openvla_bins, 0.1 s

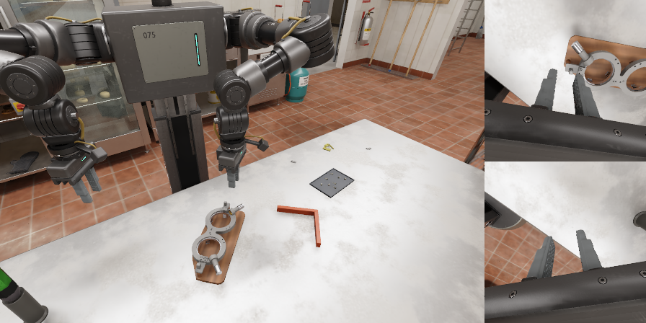R -383 78 647, 3 80 59, -9 59 -80, 32. L -26 58 781, 0 81 59, -30 56 -77, 24. Base. Camera 642, -2 -81 -59

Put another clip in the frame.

128 128 128 128 128 128 74 140 123 140 128 132 131 56 128 128 128
